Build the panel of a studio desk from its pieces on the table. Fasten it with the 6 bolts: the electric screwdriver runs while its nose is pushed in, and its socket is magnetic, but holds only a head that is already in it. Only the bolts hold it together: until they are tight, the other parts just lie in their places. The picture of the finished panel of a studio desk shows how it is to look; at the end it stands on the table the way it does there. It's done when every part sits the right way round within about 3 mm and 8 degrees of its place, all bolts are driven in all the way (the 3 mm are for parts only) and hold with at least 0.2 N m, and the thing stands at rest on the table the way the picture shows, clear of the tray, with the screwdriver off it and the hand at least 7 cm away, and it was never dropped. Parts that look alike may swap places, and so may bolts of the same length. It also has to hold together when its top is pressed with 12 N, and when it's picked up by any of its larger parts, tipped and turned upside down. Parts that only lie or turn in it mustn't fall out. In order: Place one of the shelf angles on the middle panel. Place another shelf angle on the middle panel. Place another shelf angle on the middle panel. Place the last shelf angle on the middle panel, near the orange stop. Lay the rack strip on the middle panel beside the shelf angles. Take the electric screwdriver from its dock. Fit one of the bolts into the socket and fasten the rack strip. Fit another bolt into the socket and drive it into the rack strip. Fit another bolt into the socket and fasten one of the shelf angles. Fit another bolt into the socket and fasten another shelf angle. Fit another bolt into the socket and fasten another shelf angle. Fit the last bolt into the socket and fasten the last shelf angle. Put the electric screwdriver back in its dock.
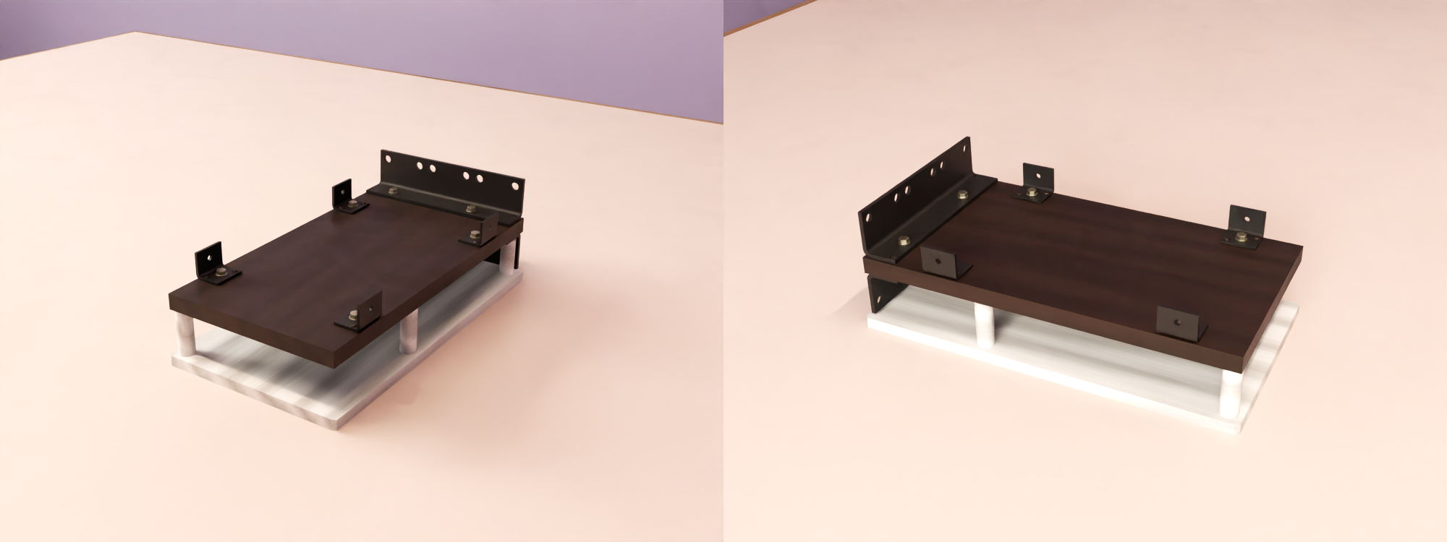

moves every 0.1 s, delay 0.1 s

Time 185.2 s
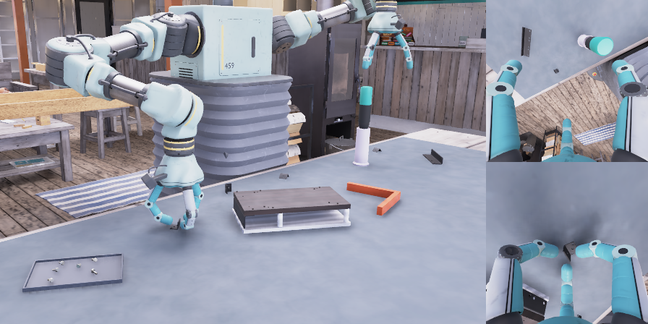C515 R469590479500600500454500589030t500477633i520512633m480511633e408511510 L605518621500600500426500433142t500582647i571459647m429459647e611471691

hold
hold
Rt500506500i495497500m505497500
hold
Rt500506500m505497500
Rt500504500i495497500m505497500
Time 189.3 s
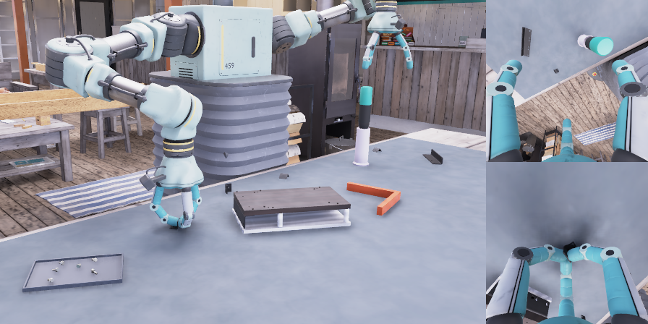C515 R469590479500600500456500590001t500491632i508504633m494502632e408511510 L605518621500600500426500433142t500582647i571459647m429459647e611471691

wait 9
Ri489496493
hold
hold
hold
Rm508497494
Ri490495493
hold
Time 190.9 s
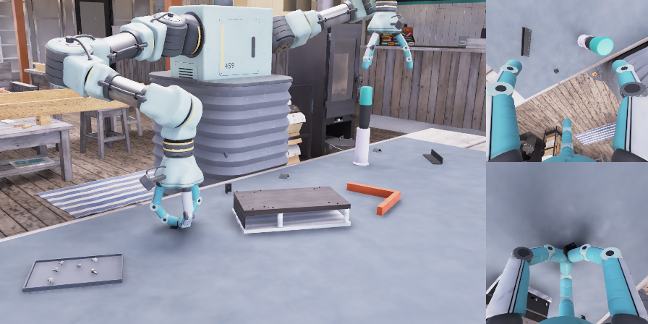C515 R469590479500600500456500590000t500492631i508505632m494502632e408511510 L605518621500600500426500433142t500582647i571459647m429459647e611471691

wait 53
R499495500
R499490500
R500480500
R503470500
R510460500500501500500
R518452500500502500500
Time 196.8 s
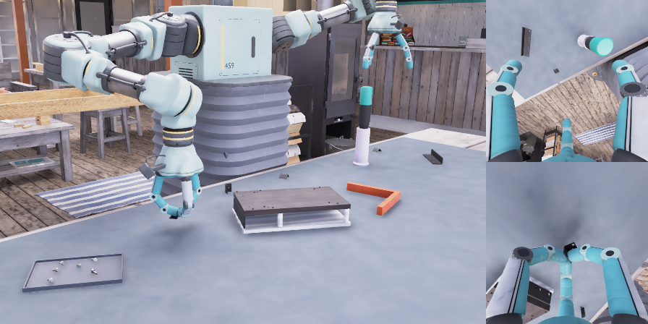C515 R469583479500600500456500590000t500492631i508505632m494502632e408509510 L605518621500600500426500433142t500582647i571459647m429459647e611471691

R527452500500509500500
R533460499500520500500
R536472498500530500500
R535484497500535500500
R534492497500537500500
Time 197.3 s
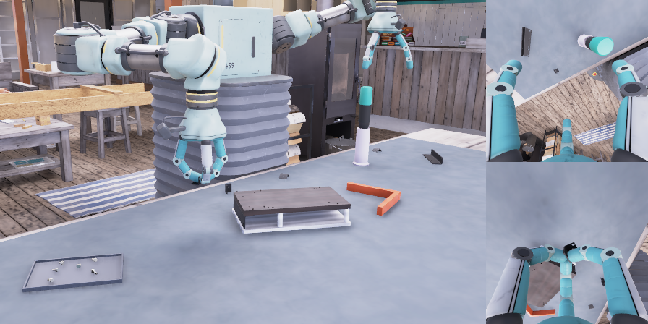C515 R482566478500600500481500598000t500492631i508505632m494502632e416505506 L605518621500600500426500433142t500582647i571459647m429459647e611471690

R532497498500537500500e533504491
R531499498500537500500
R531499497499537499500
R532501497499536499500
R531502496499535499500
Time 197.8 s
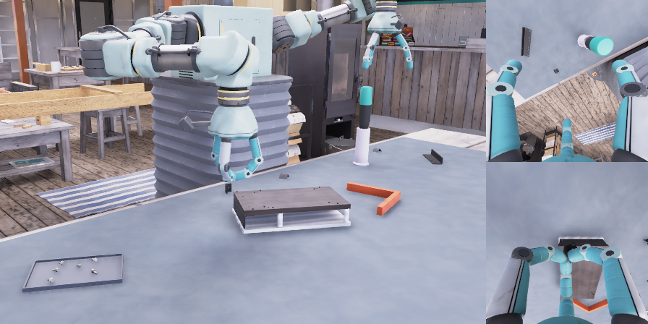C515 R497565477500600500538500593000t500492631i508505632m494502632e430507502 L605518621500600500426500433142t500582647i571459647m429459647e611471691

R530505497500531500500
R527508498500526500500
R524513499500518500500
R521517499499510499500
R517518499
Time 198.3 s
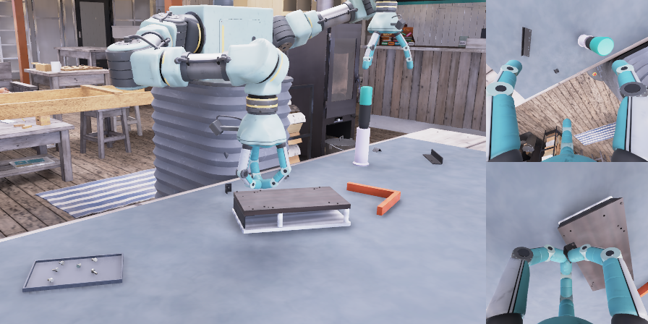C515 R510569475500600499572500570000t500492631i508505633m494502632e443511501 L605518622500600500426500433142t500582647i571459647m429459647e611471691

R513517499500501500500
R509511500
R504506500500500500500
hold
hold
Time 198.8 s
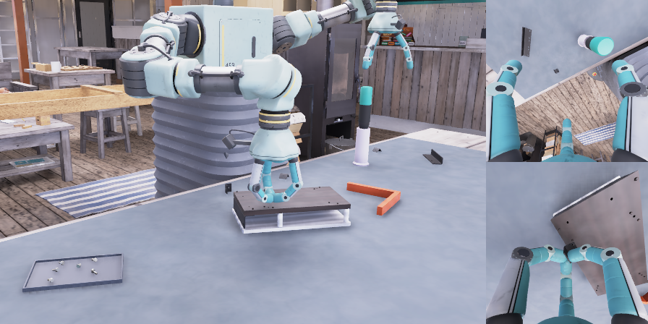C515 R515576475500600500573500568000t500492631i508505633m494502632e449515502 L605518622500600500426500433142t500582647i571459647m429459647e611471691

hold
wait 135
R499500501
R499504501501499500500
R499507502501498499500
R499506502501497499500
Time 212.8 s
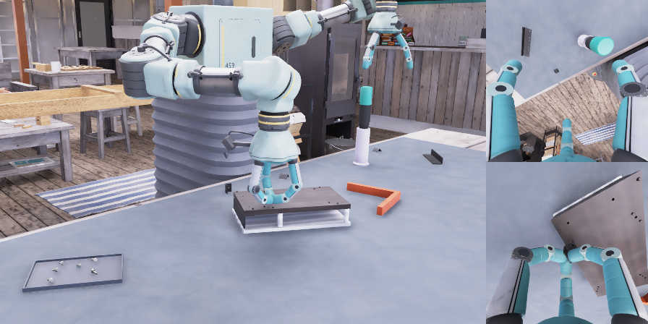C515 R515577475500600500572500569000t500492631i508505633m494502632e449516502 L605518622500600500426500433142t500582647i571459647m429459647e611471691

R499504502
R499502501
hold
R500501501
R500502501
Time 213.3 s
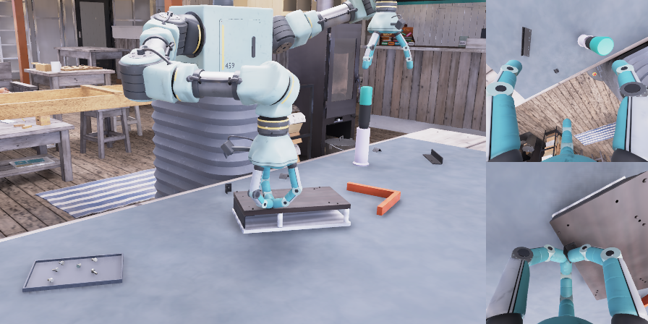C515 R515578475501600500571499571000t500492631i508505632m494502632e449517502 L605518622500600500426500433142t500582647i571459647m429459647e611471691

hold
hold
hold
hold
hold
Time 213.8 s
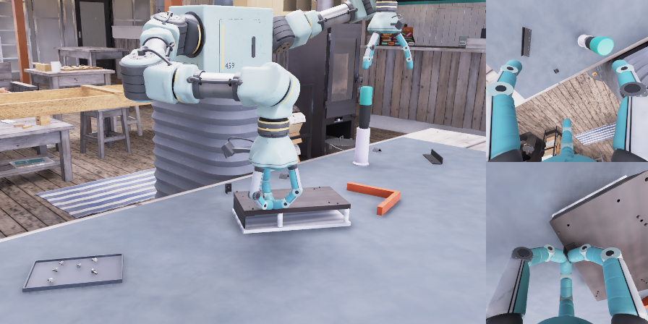C515 R515579475501600500571499571000t500492631i508505632m494502632e449517502 L605518622500600500426500433142t500582647i571459647m429459647e611471691

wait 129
Rt500503498i494497496m505498496
R499499501t500501500i499499500m501500500
Rt500499500i501501500m499501500
Rt500497500i502501500m498501500
Rt500498500i502501500m498501500
hold
Rt500498500i503502500m497502500
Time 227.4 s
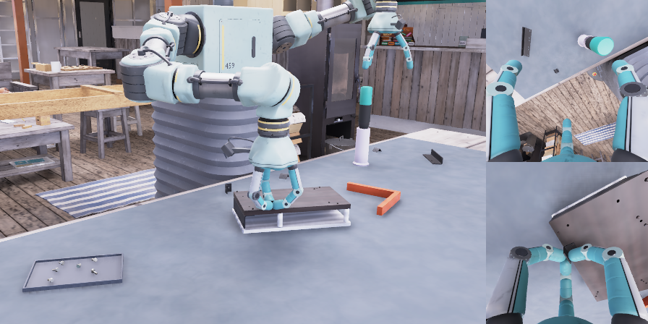C515 R515579475501600501571499571004t500489631i509506633m492502632e449517502 L605518622500600500426500433142t500582647i571459647m429459647e611471691

hold
Ri502501500m497503500
Rt500498501
R499497500t500494501i504502500m495505501
R500496501
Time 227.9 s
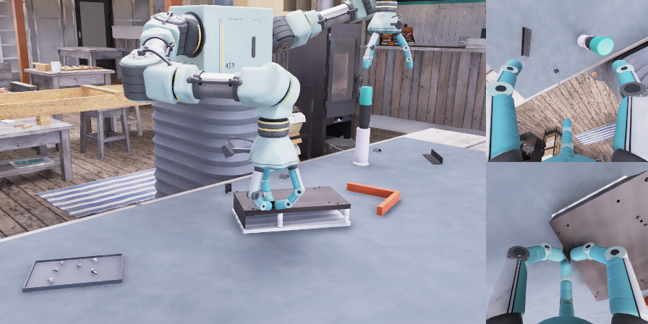C515 R515579475501600501571499571011t500487631i512508633m488505632e449517502 L605518622500600500426500433142t500582647i571459647m429459647e611471691

R500495501t500494501i505502500m495504501
R499495501t500493500i506503500m494504500
R499495500
R498494500
R499493501
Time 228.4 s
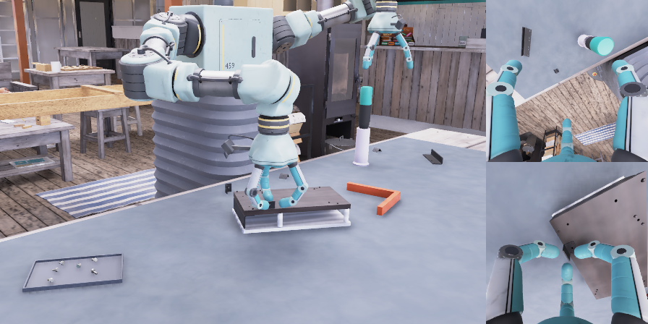C515 R515578475501600500571499571029t500477632i519511633m481511633e449517502 L605518622500600500426500433142t500582647i571459647m429459647e611471691

R499492501
R499492501
hold
R499496501
hold
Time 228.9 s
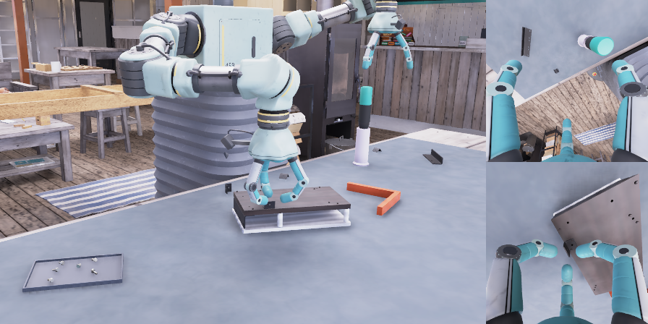C515 R515575475501600500571499571032t500476632i520512633m480512633e449515502 L605518622500600500426500433142t500582647i571459647m429459647e611471691

hold
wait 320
R499494501
R499487502
R496476509
R492468517500499500500i501500500m499500500
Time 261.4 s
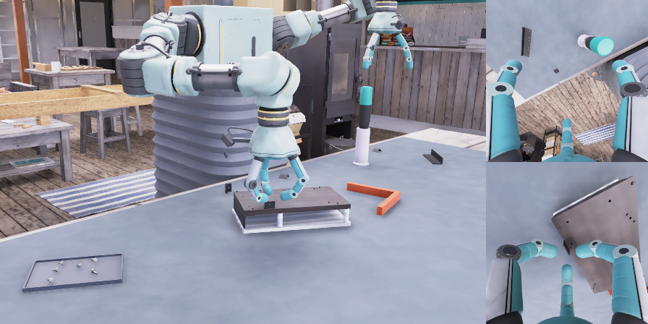C515 R515573475501600500571499571032t500476632i520512633m480512633e449514501 L605518621500600500426500433142t500582647i571459647m429459647e611471691

R487468528500493500500
R484476537500487500500t500499500m499501500
R484486540500481500500
R485493538500479500500i501501500m499501500
R487496535500478501500
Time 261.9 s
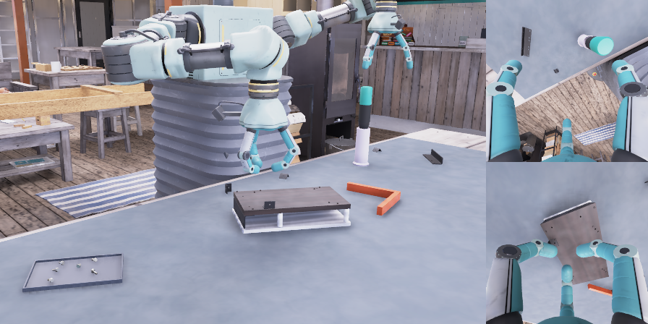C515 R510562487501600500561499579033t500475632i521512633m479512633e440509501 L605518622500600500426500433142t500582647i571459647m429459647e611471691

R488498534501479501500t500499500i501501500
R489498533501479500500
R489498532501479500500m499500500
R489498532500478500500
R489498531500478500500t500499500i501501500
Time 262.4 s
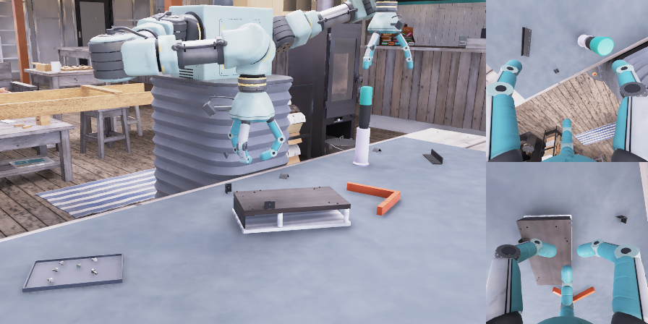C515 R505562502501600500531499595035t500474632i522513633m478513633e434508502 L605518622500600500426500433142t500582647i571459647m429459647e611471691

R489499532500478500500
R489500532500479500500m499501500
R488501532500479500500i501500500
R487501533500479500500t500499501i501500500
R487503533500479501500
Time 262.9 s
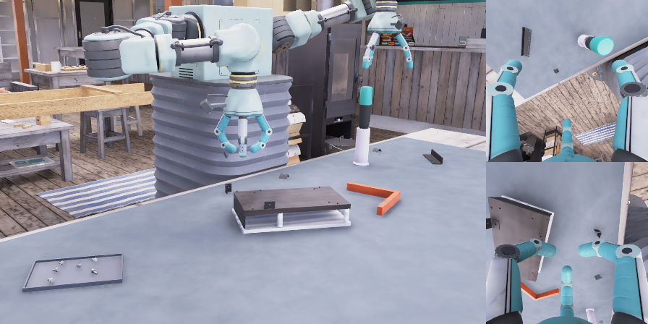C515 R500562516501600500498500600038t500473632i523514633m477513633e431507502 L605518622500600500426500433142t500582647i571459647m429459647e611471691

R487506533500480501500t500499500
R489511530501483501500
R490515526501487500500
R492519521501492500500
R493521517500496500500
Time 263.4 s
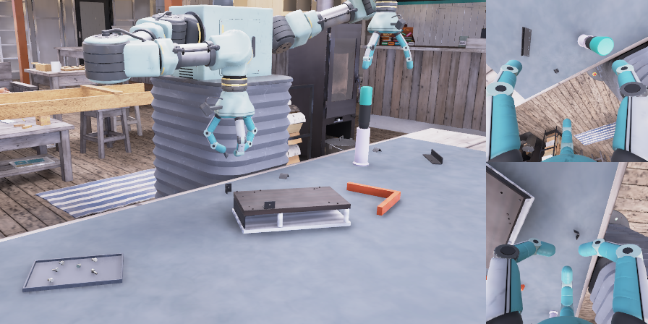C515 R495566530500600500470500595039t500472633i524514633m476514633e431509502 L605518622500600500426500433142t500582647i571459647m429459647e611471691

R494523514
R494524512
R495523510
R497519508
R498512505
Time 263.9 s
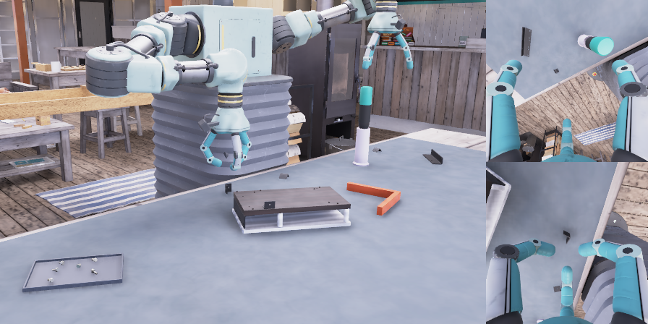C515 R492576536500600500466500594039t500472632i524514633m476514633e431516503 L605518622500600500426500433142t500582647i571459647m429459647e611471691

R499505503
hold
hold
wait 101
R499500501t500505500i496498500m504498500
R499505501i495497500m504497500
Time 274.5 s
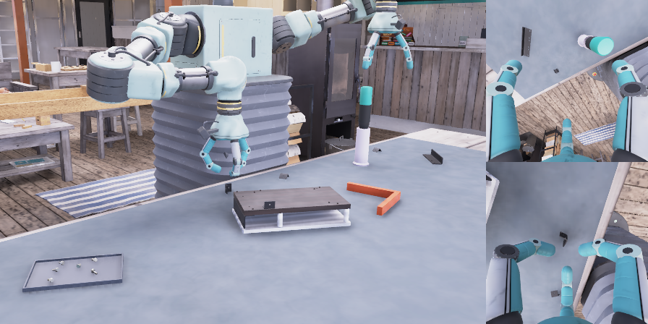C515 R492580538500600500467500594039t500472632i524514633m476514633e431518504 L605518622500600500426500433142t500582647i571459647m429459647e611471691

R499511501t500509500i492496500m508495500
R500515501t500499500i498499499m501499499
R500516501t500502498i496498497m504498497
R500515501t500504497i493496495m507496495
R499513500t500507497i491495495m509495495
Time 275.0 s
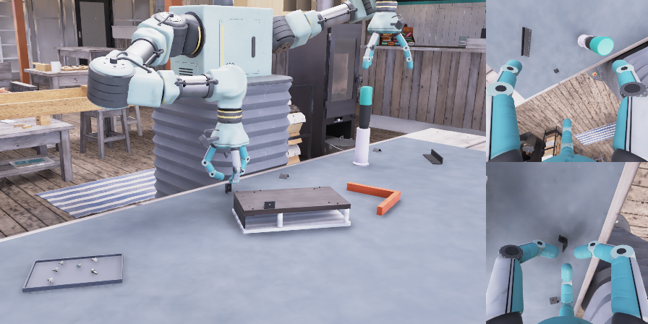C515 R492585538500600500466500594025t500478631i517510631m483510631e431521505 L605518622500600500426500433142t500582647i571459647m429459647e611471691

R496508499m507496497
R493503498t500504499i496497498m505497498
R490500496t500503500i497498500m503498500
R489499496t500503500i497498500m503499500
R489500497t500504500i497498500m503499500
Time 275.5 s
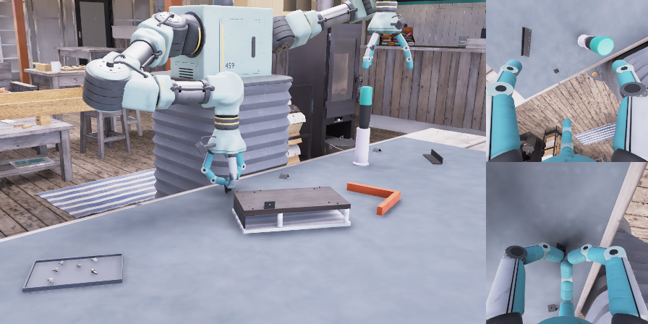C515 R490588537500600500466500594006t500486629i508505627m492505627e429522505 L605518622500600500426500433142t500582647i571459647m429459647e611471691

R491501498t500498503i506503505m495503505
R494501499i506504505m494503505
Rt500493503i509505504m492505504
R499499500498500499500
R500497500497500498500m496502500
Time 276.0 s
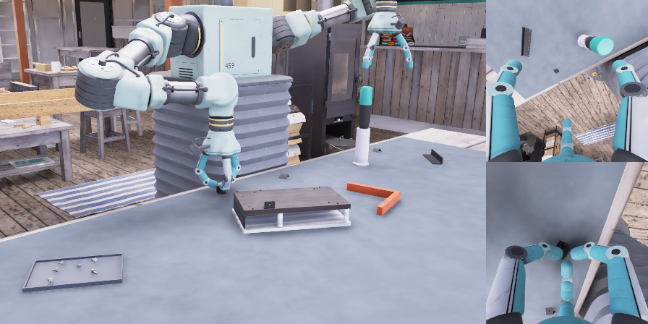C515 R487589536500600500467500594017t500483632i514508632m486508632e424522506 L605518622500600500426500433142t500582647i571459647m429459647e611471691

R501497499496500498500t500495500i505503500m495503500
R501497499496500499500
R501498500497500499500
Ri501501500
hold
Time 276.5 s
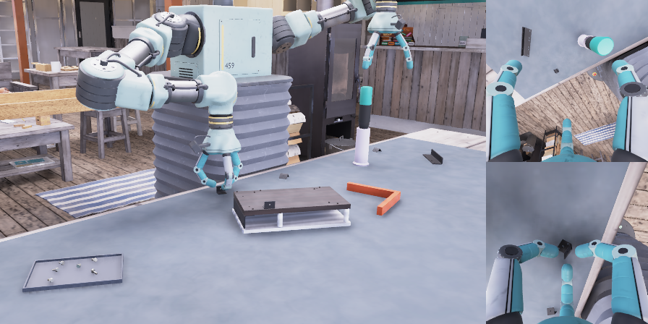C515 R488588535502600495467506594029t500477633i520511633m481511632e425522506 L605518622500600500426500433142t500582647i571459647m429459647e611471690

hold
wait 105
R499501500502501501500
R499504500503502501500
R498505501504503501500
R498504502504502501500
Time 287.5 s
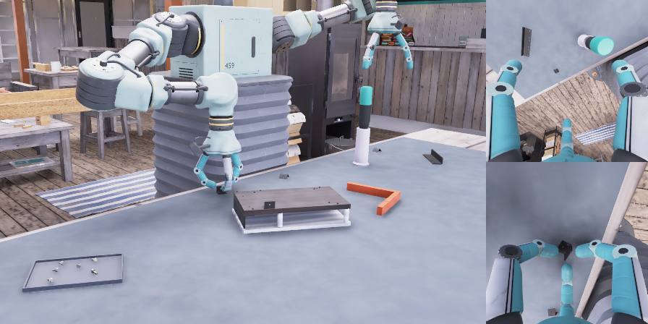C515 R488589535501600497468503595030t500477633i520511633m480512632e425522506 L605518622500600500426500433142t500582647i571459647m429459647e611471690

R499502501
hold
hold
Rt500502500i499500500m500499500
Rt500506500i496498500m504497500
hold
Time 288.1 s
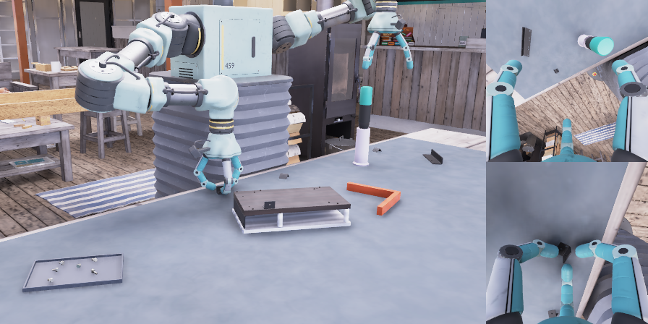C515 R488590536500600500469500595029t500478633i520511633m480511632e424523507 L605518622500600500426500433142t500582647i571459647m429459647e611471690

Rt500504500i496497500m504498500
Rt500503500i496497500m504498500
Rt500503500i496497500m504498500
Rt500504500i496498500m504498500
Rt500504500i495498500m504498500
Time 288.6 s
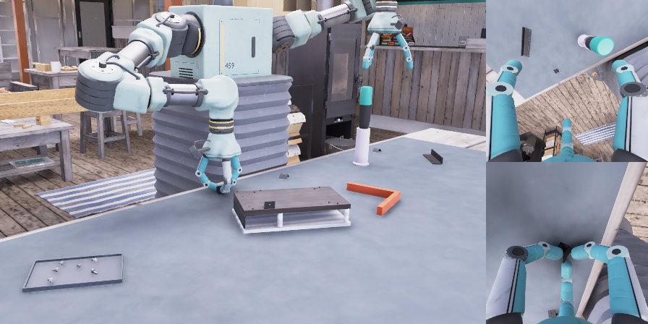C515 R488590536500600500469500595015t500485633i514507633m487508633e424523507 L605518622500600500426500433142t500582647i571459647m429459647e611471690

Rt500504500i495498500m504498500
Rt500505500i495497500m504497500
Rt500505500i496497500m504497500
Rt500502500i495497500m505497500
Rt500501498i498498497m503498497
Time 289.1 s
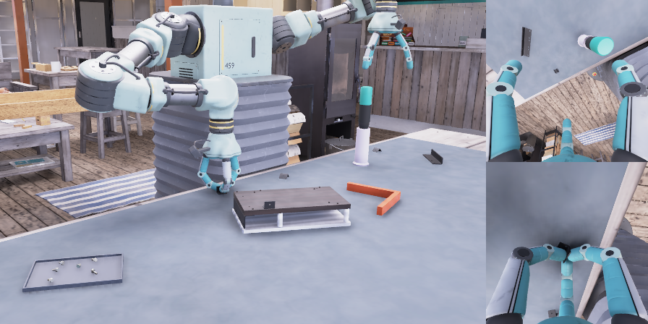C515 R488590536500600500469500595003t500490633i508505633m491505633e424523507 L605518622500600500426500433142t500582647i571459647m429459647e611471690

Rt500504496i495497494m505497494
Rt500507494i493495492m508495492
Ri493495494m507495494
Rt500506496
Rm508495494
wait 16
Ri493494495
hold
hold
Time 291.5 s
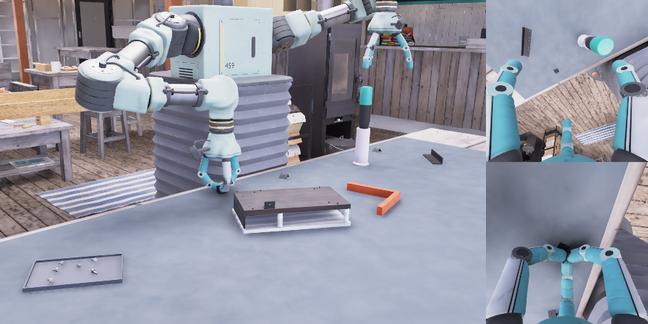C515 R488590536500600500469500595001t500490632i507504632m493505632e424523507 L605518622500600500426500433142t500582647i571459647m429459647e611471690

Rt500507496
hold
hold
Ri493495494
hold
Rt500506496
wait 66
R499497500
R499491500
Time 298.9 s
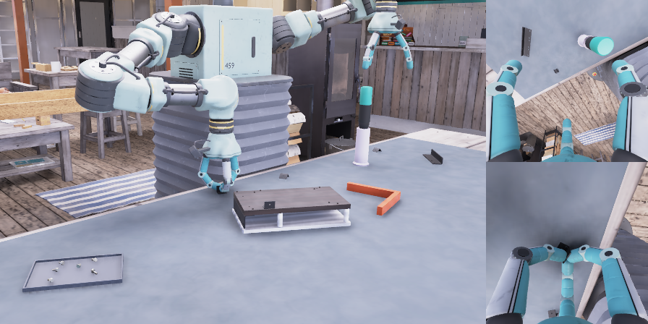C515 R488590536500600500469500595000t500491632i506505632m494505631e424523507 L605518622500600500426500433142t500582647i571459647m429459647e611471690

R499482499
R502471498
R505462494
R511453489500497500500
R515452484500491500500
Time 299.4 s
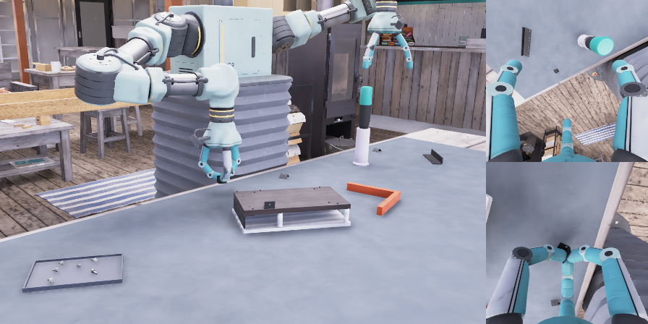C515 R488582534501600500469500595000t500491632i506505632m494505631e425518505 L605518622500600500426500433142t500582647i571459647m429459647e611471690

R521460481500480500500
R524473479500470501500
R525484478500464501500
R524491479500463500500i493495494e520482495
R522495480500462500500
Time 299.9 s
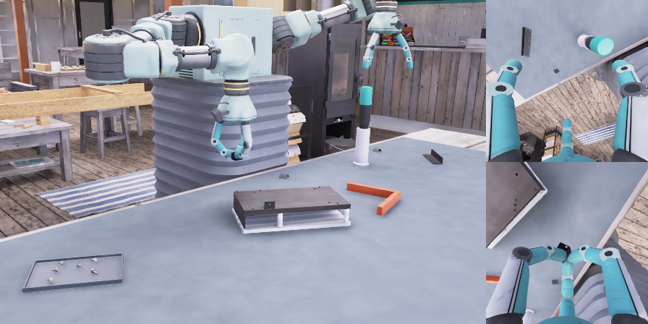C515 R498566526500600500441500580000t500491632i506505632m494505631e432508502 L605518622500600500426500433142t500582647i571459647m429459647e611471690

R520497481499462499500
R520498482499462500500
R520498482499462500500
R520498481500462500500
R520498481500462499500
